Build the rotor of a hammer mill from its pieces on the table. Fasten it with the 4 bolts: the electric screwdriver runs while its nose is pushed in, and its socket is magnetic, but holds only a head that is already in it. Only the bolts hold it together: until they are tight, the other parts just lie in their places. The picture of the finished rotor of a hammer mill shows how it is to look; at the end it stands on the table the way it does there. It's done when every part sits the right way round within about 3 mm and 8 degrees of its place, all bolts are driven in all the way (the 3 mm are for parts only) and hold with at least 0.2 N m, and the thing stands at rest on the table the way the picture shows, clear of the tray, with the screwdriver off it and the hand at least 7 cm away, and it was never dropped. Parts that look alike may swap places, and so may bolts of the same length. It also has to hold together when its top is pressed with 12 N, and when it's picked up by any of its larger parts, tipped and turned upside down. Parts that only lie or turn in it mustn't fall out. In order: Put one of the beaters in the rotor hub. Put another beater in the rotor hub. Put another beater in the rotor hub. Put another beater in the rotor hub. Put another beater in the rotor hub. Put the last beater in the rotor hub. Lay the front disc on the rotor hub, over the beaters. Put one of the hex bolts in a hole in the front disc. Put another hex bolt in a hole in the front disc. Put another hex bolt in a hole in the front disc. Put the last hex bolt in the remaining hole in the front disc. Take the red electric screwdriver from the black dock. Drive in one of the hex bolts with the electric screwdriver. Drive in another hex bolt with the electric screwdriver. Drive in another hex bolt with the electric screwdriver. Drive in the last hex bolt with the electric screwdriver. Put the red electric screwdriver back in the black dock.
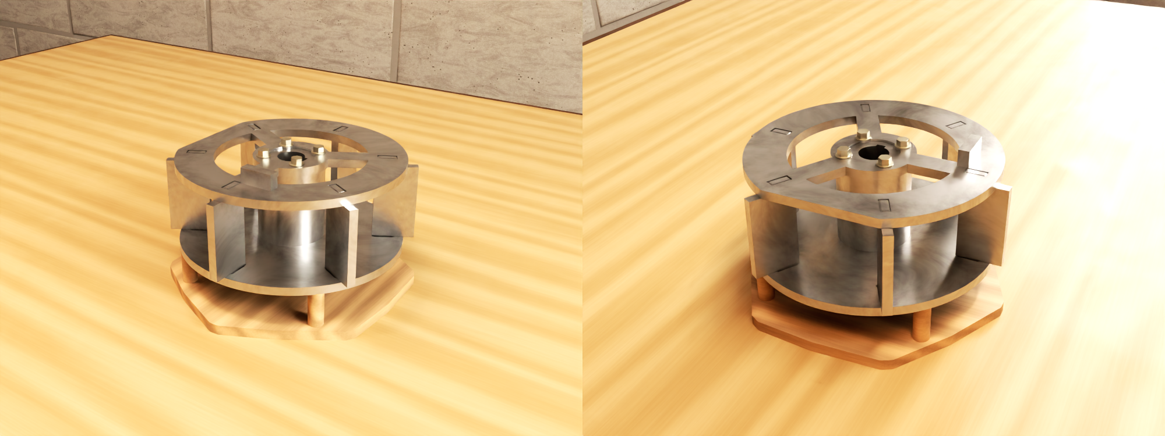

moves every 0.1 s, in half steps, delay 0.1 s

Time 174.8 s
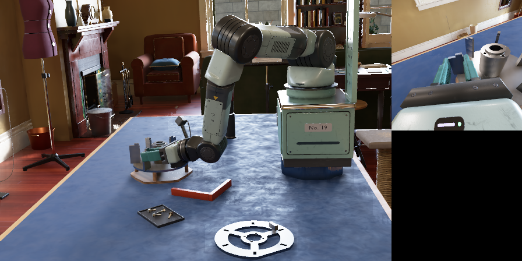C514 R457609617413520545546500589032e526521567

hold
hold
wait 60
R502498500
R511490495500502500500
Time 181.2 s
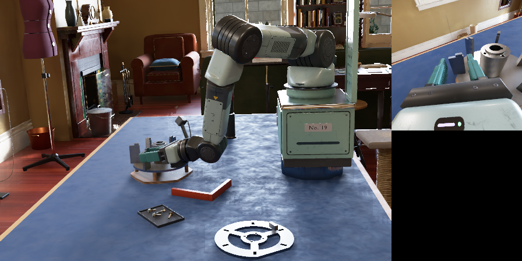C514 R457609617413520545546500589048e526520567

R523476493500506498500
R535460509497522497500
R546446533497538495500
R551450562494550493500
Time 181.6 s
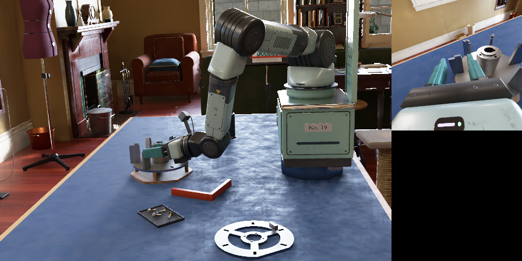C514 R462603618419522554555501583048e529511567

R551462589494556493500
R546474604493558495500
R545478609493558495500
R545482609490558494500
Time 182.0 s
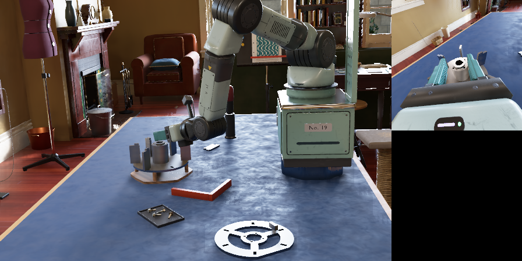C514 R472595636445528579582501557048e524500577

R546486604488560494500
R552492595487562495500
R561502587485564497500
R564514582481562498500
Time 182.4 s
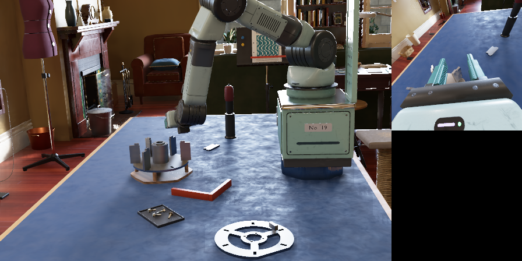C514 R482593656484537591598500517048e516494593

R564522582478560501500
R561532580478552503500
R555542580479544505500
R549548581480538504500
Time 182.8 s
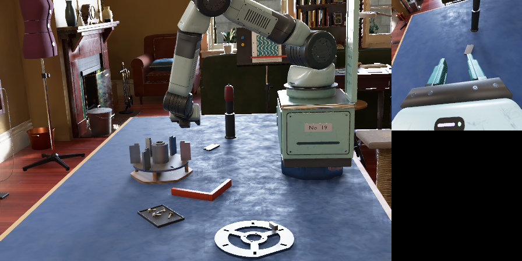C514 R494598673519550584597501477048e509493612

R543550581481532506500
R543550582481528508500
R542550579483526508500
R541552571485524507500
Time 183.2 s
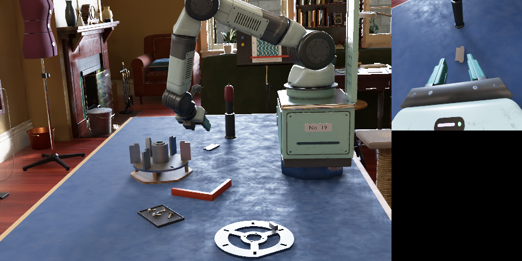C514 R503608690534562570590500456048e504497631

R535550556487518507500
R525544537489514507500
R513534522491510506500
R502518508
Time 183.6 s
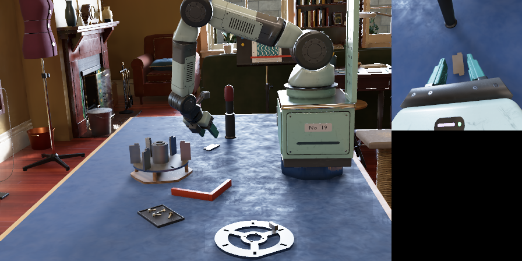C514 R509618701540570560583500445048e503502643

R500506502
R498502498500500500500
R500500500
hold
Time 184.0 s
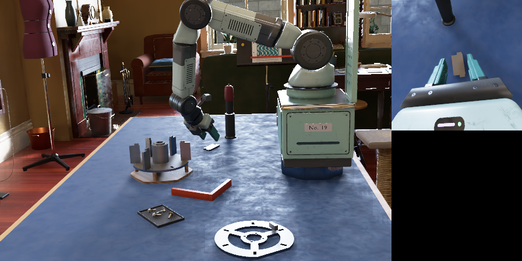C514 R510620701540571558582500443048e503502643

hold
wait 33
R500504500
R500514502
R500524502
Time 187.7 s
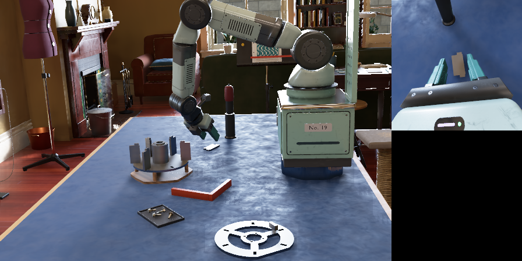C514 R510620701540571558582500443048e502503643

R500530502
R500530500
R500524500
R500516500
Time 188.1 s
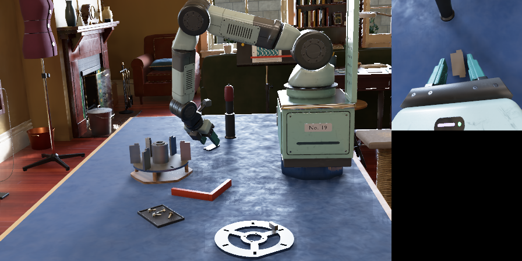C514 R510626702540571558582500443048e500509644

R500510500
hold
R500502500
R500500500500500500460
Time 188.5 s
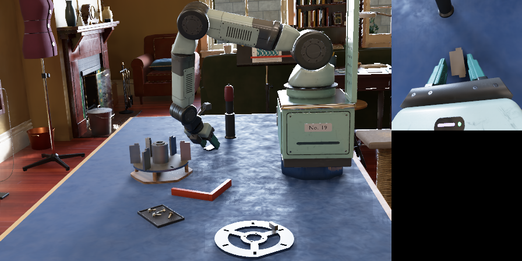C514 R510628702540571558582500443048e500510644

R500500500500500500460
R500500500500500500460
R500500500500500500464
hold
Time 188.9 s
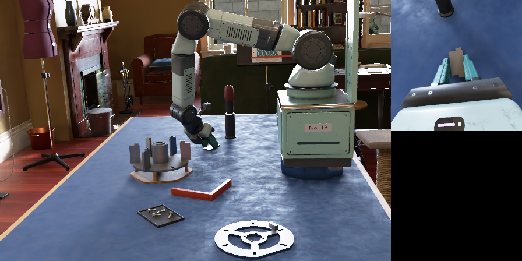C514 R510628702540571558582500443032e500510644

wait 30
R500496500
R502480500498504502500
R501460496497512503500
R497440486491528506500
R492428475486544511500
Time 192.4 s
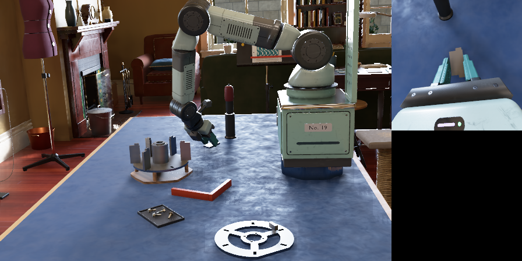C514 R510623701542572555579500439032e503502648

R491426467483554516500
R489434461484558518500
R486438458484562520500
R482442457486562522500
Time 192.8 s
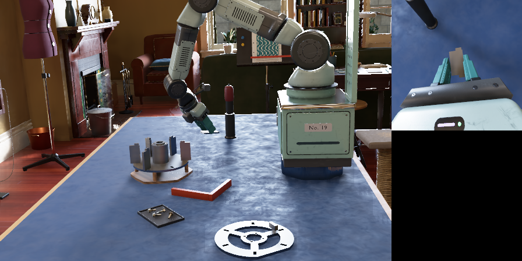C514 R508608694549582529551499414032e514487659

R479440453489562525500
R474442450493562524500
R471444451496562526500
R467446454497562525500
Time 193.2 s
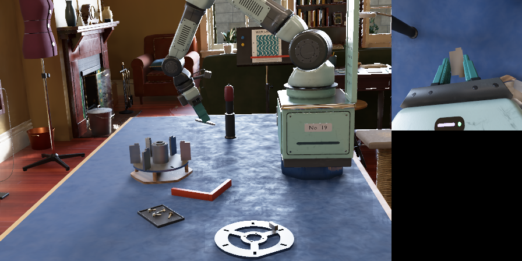C514 R504597684541591503511498401032e524476661

R465444455500562527500
R465444453504562526500
R462446451505562523500
R458450452507562523500
